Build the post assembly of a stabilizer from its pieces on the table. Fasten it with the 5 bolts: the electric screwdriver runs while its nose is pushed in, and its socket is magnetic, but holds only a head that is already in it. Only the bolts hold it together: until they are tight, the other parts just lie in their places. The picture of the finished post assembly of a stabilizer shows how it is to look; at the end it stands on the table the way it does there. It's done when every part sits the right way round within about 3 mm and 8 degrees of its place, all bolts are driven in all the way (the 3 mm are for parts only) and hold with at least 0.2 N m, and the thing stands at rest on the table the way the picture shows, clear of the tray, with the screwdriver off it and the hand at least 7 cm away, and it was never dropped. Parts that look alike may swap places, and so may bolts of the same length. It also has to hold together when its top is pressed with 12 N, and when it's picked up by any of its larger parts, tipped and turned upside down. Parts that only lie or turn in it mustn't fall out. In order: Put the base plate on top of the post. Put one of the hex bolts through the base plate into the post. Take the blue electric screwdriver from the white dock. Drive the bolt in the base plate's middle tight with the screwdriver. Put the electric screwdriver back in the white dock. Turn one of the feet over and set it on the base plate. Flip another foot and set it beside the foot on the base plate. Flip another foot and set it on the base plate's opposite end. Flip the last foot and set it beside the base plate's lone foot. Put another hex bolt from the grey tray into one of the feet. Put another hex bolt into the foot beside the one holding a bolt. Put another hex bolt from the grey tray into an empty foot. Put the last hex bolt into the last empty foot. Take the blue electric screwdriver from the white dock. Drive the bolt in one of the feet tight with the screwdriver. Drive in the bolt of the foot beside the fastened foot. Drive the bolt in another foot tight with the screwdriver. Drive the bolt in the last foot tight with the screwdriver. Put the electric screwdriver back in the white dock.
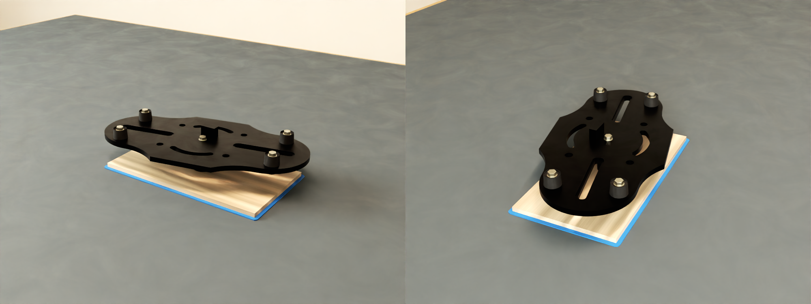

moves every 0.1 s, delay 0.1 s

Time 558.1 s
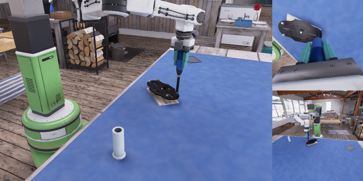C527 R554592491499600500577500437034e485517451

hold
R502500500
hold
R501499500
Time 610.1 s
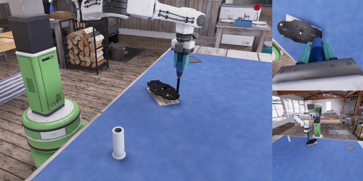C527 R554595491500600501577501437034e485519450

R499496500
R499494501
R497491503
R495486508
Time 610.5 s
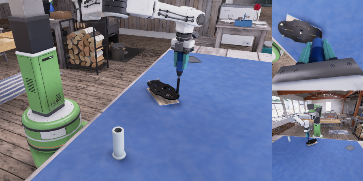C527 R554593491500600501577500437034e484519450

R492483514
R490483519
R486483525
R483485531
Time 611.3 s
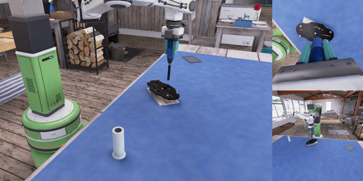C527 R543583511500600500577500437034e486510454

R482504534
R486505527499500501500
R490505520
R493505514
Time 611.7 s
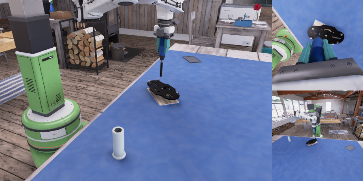C527 R536585526500600500577500437034e492508458

R496504508
hold
hold
hold
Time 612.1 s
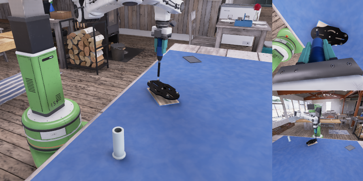C527 R534587529499600499577500437034e495509460

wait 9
R499501502501500499500
R499504503
R499505503
R499505503
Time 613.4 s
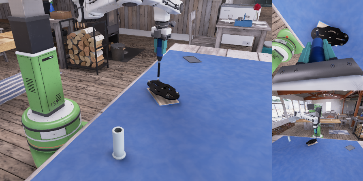C527 R534588530500600500577500437034e495509460

R499505502
R500504501
R500502500
R500501500
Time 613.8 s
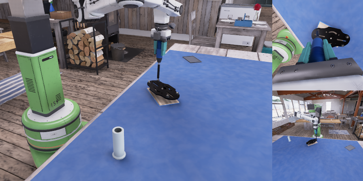C527 R533591531500600500577500437034e496511460

hold
R500500500
R500500500
hold
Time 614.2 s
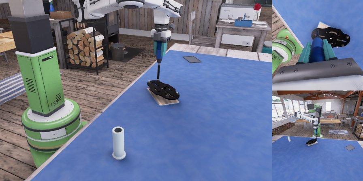C527 R534591531500600500577500437034e497511460

R500500500
hold
R501500501
hold
R502500500
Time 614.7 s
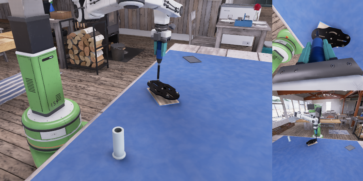C527 R534591531499600500577501437034e497511460

hold
R501500500
hold
hold
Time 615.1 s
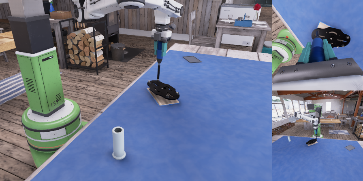C527 R534591531499600500577501437034e497511460

R500499500
hold
hold
hold
hold
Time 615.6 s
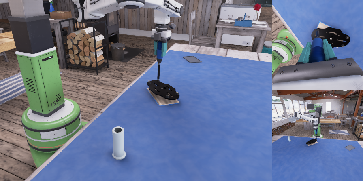C527 R534591531500600500577500437034e497511460

hold
hold
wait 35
R500501500
R500502500
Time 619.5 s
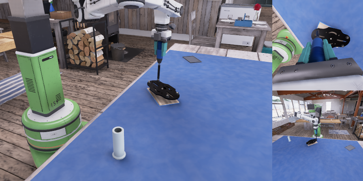C527 R534591531500600500577500437034e497511460

hold
R501502500
R501503500
hold
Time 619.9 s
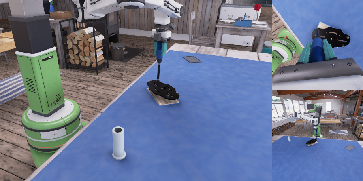C527 R534592531499600500577501437034e497511460

hold
hold
R500503499
hold
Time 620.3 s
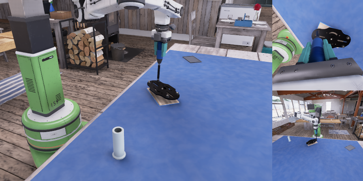C527 R534592531499600501577501437034e497512460

hold
hold
R500503499
hold
hold
hold
R500503499
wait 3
R500504499
hold
R500503499
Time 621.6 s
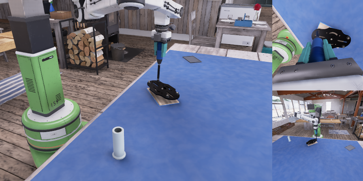C527 R534592531499600501577501437034e497512460

hold
hold
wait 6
R501504499
hold
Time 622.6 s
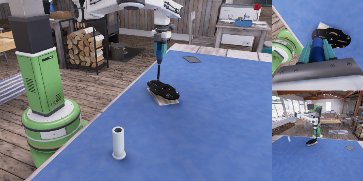C527 R534592531499600501577501437034e497512460

R500503499
hold
hold
hold
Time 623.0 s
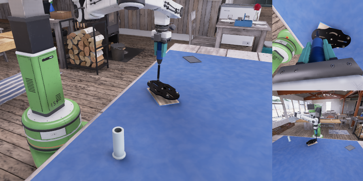C527 R534592531499600501577501437034e497512460

hold
hold
hold
R500504499
hold
R500503499
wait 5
R500504499
hold
hold
hold
hold
Re501506499
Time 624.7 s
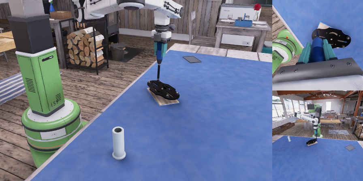C527 R534592531499600501577501437034e497512460

hold
hold
hold
hold
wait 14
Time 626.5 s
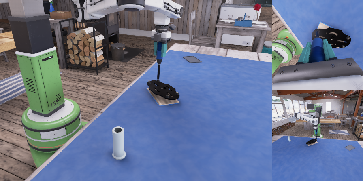C527 R534592531500600501577501437034e497513460

hold
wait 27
R501503499
R501501499
hold
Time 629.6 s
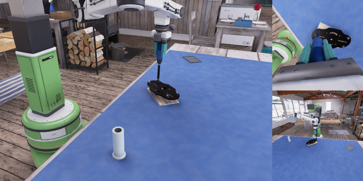C527 R534592531499600501577501437034e497513460

R500501499
R500501499
hold
R500501499
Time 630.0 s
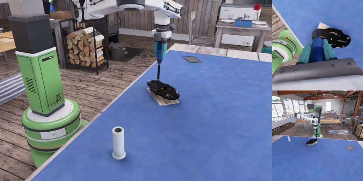C527 R534592531499600501577501437034e497513460

R500500499
hold
hold
hold
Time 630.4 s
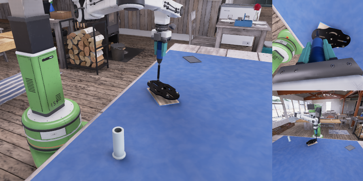C527 R534591531499600501577501437034e497513460

R500500499
hold
hold
hold
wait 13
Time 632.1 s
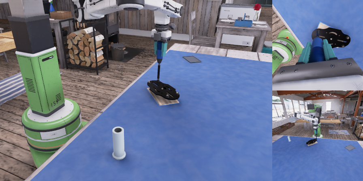C527 R534591531500600501577501437034e497513459

hold
hold
hold
hold
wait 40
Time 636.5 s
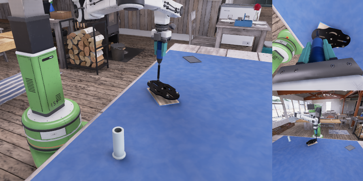C527 R534591531500600501577501437034e497513459

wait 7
R500500500
R501499500
R500497500
R500496499
R499496500
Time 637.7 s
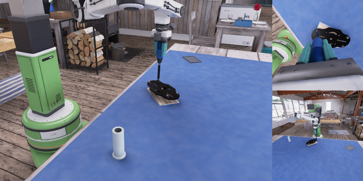C527 R534591531500600500577500436034e497512460

R500496500
hold
hold
hold
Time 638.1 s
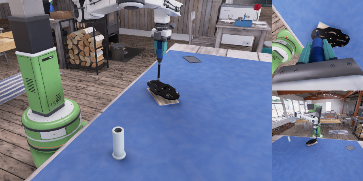C527 R534590531500600500577500437034e496512460

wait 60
R499498501
R499497502
R499496505
R499497507
R498498508
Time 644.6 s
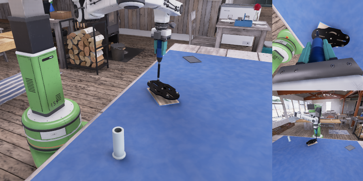C527 R534590532500600500577500437034e497511460

R498500507
R499502506
R499504505
R499505503
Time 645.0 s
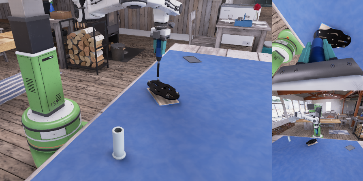C527 R533590535500600500577500437034e499511462

R499504501
R500503499
hold
R500500500
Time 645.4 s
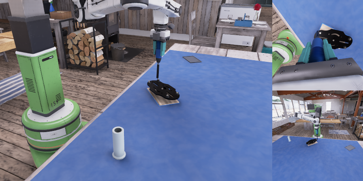C527 R533592535500600500577500437034e500513462

hold
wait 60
R500499498
R501499496
R501499496
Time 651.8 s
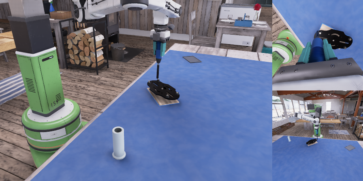C527 R533593535500600500577500437034e500513462

R500499498
R500499498
R500499498
R500499498
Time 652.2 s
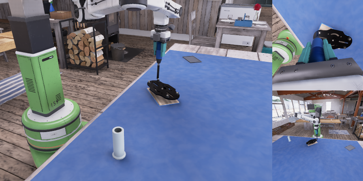C527 R533593534500600501577501437034e499513461

R500499498
hold
hold
R500498501
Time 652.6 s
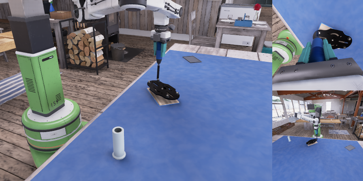C527 R533593533500600501577500437034e499513461

R500497502
R499495503
R499493502
R499491500
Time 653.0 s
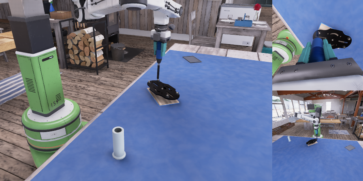C527 R533592534500600500577500437034e499513462

R500491498
R500492495
R500494492
R499496490
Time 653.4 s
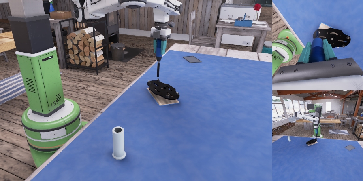C527 R533589533500600500577500437034e498511461

R499498491
R500498494
hold
R500499500
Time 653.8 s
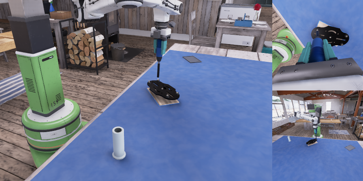C527 R533588529500600500577500437034e495511459

hold
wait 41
R500500501
R500501502
R500503502
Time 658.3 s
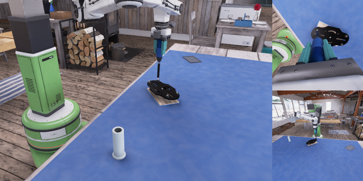C527 R533589530500600500577500437034e495511459

R500503502
R500502502
R500501501
hold
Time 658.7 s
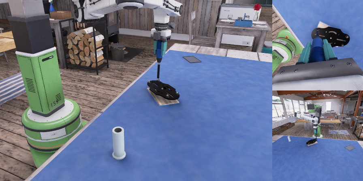C527 R533590531500600500577500437034e496512459

hold
R499499500
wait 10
R500498501
hold
hold
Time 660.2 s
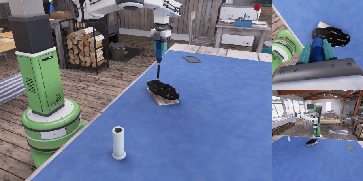C527 R533590531500600500577500437034e496512459

R500499500
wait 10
R500499500
R500500500
hold
R500500500
R500500500
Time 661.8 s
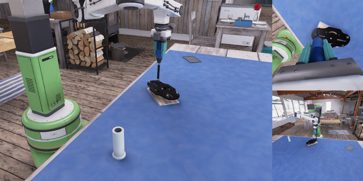C527 R533591531500600500577500437034e496512460

R500500500
R500500501
R501500501
hold
